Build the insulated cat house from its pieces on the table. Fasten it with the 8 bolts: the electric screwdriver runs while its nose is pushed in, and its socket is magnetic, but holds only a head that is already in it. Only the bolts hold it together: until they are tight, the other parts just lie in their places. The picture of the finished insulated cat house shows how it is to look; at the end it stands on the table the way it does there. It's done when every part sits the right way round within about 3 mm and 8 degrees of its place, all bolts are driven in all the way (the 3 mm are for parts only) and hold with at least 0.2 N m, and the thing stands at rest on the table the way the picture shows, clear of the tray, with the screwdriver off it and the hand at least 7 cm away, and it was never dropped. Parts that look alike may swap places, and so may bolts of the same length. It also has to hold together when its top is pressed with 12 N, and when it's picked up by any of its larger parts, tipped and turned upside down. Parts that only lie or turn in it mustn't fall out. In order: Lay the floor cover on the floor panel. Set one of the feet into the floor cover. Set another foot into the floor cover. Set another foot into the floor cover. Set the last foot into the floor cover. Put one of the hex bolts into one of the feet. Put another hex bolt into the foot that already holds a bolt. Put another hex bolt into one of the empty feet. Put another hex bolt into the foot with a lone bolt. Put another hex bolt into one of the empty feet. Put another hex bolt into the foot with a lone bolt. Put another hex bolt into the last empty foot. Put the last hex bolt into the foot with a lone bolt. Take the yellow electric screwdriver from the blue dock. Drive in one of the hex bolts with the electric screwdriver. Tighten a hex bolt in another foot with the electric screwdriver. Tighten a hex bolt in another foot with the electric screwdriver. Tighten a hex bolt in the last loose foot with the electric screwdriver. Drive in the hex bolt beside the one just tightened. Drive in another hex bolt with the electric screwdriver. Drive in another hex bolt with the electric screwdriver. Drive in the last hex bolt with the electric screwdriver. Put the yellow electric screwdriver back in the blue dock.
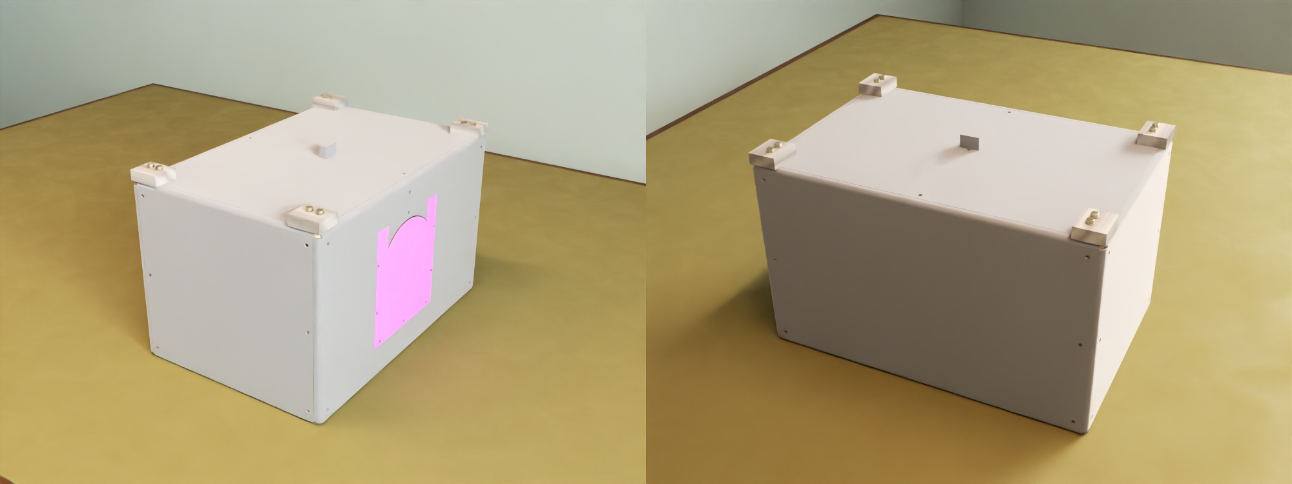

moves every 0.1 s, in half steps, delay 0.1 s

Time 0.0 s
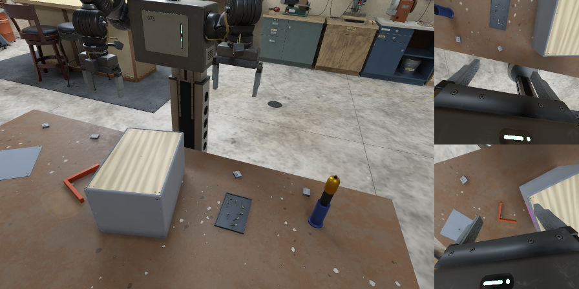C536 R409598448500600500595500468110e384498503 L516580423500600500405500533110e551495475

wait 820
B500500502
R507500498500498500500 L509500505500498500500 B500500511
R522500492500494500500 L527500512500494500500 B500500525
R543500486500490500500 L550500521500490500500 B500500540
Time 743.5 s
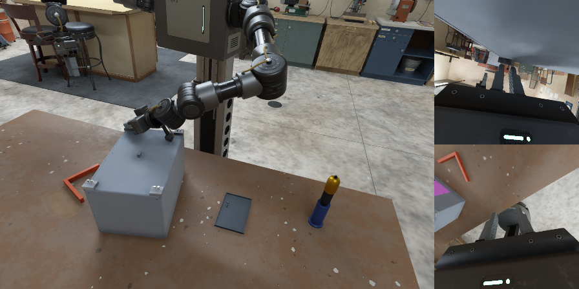C536 R357605500513597480427522564039e329525570 L427621437423547544452504412012e539567422

hold
hold
hold
hold
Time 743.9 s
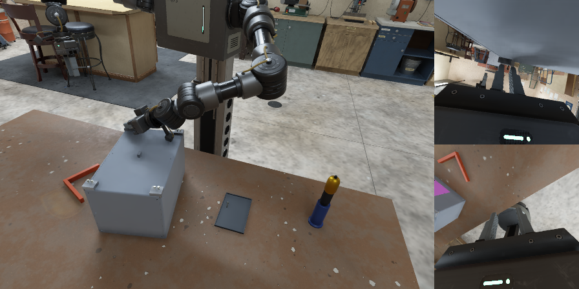C536 R357605500513597480427522564039e329525570 L427621437423547544452504412012e539567422

hold
hold
hold
hold
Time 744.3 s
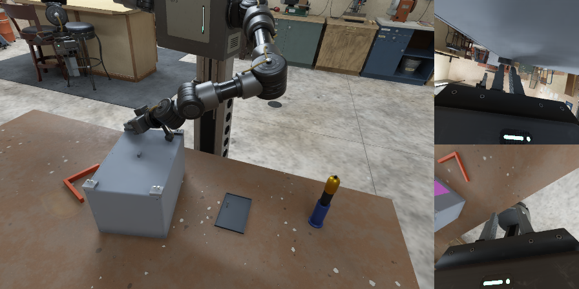C536 R357605500513597480427522564039e329525570 L427621437423547544452504412012e539567422

hold
hold
hold
hold
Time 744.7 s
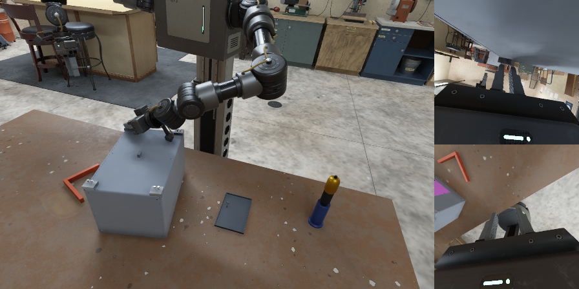C536 R357605500513597480427522564039e329525570 L427621437423547544452504412012e539567422

hold
hold
hold
hold
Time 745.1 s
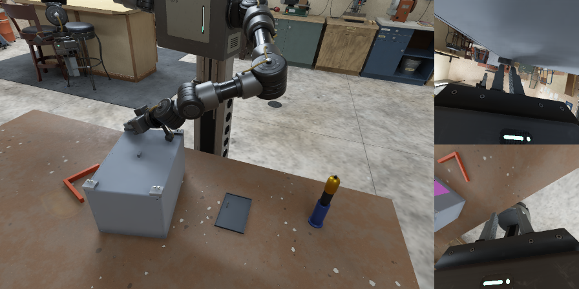C536 R357605500513597480427522564039e329525570 L427621437423547544452504412012e539567422

hold
hold
hold
hold
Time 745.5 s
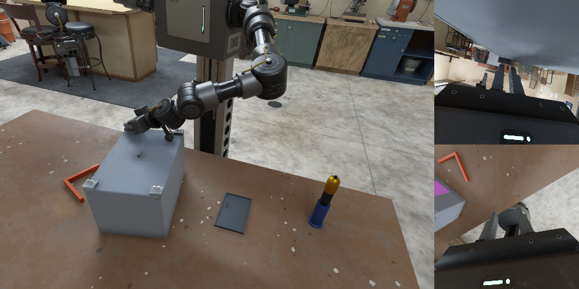C536 R357605500513597480427522564039e329525570 L427621437423547544452504412012e539567422

hold
hold
hold
hold
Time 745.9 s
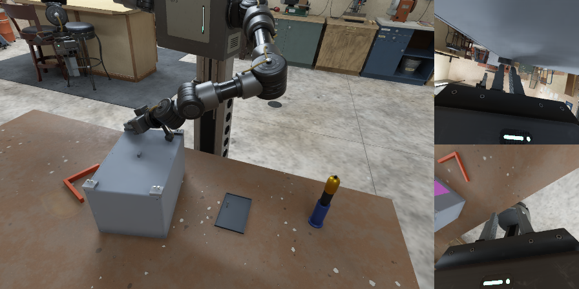C536 R357605500513597480427522564039e329525570 L427621437423547544452504412012e539567422

hold
hold
hold
hold
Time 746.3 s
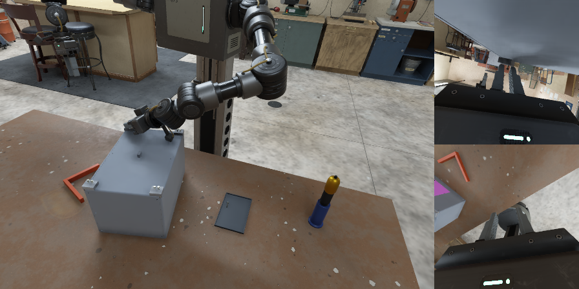C536 R357605500513597480427522564039e329525570 L427621437423547544452504412012e539567422

hold
hold
hold
hold
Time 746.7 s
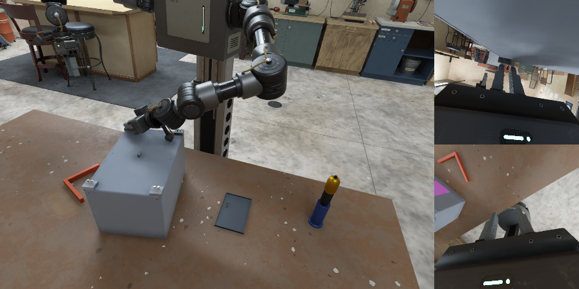C536 R357605500513597480427522564039e329525570 L427621437423547544452504412012e539567422

hold
hold
hold
hold
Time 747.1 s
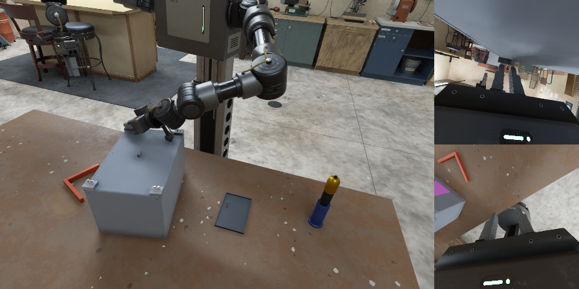C536 R357605500513597480427522564039e329525570 L427621437423547544452504412012e539567422

hold
hold
hold
hold
